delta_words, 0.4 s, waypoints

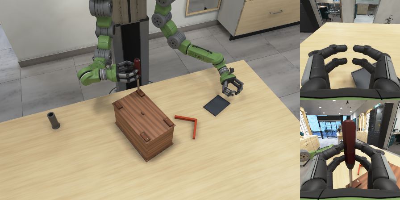R -65 886 948, 99 -9 8, 8 2 -100, 18, tips 19 -18 145, 18 16 145, -18 17 145, -18 -18 145. L 515 1128 1007, 33 26 -91, -94 0 -34, 12, tips 18 14 131, 18 -14 130, -18 -14 130, -18 14 130. Base. Camera 1988, 0 76 65, 100 0 0

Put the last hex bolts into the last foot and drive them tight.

R down 2 tipaway 0 close 15t500522489i499467482m499467482r499534482 L right 0i500500500m500500500r500500500 B500500500
